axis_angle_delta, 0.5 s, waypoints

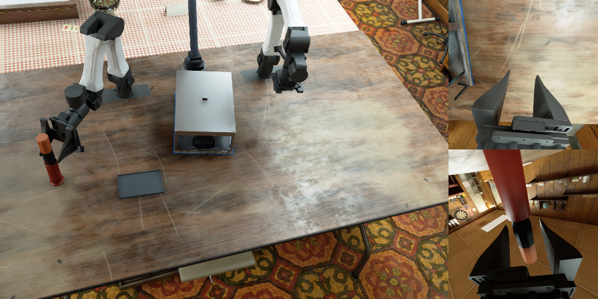R 425 -580 887, 79 -61 0, 61 79 0, 62. L 293 260 904, 3 -1 -100, 17 98 -1, 50. Camera 1401 -410 2071, -58 25 -78, 29 95 9

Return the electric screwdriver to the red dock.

right position: -2.8 2.1 0.2
left position: 0.0 0.0 0.0
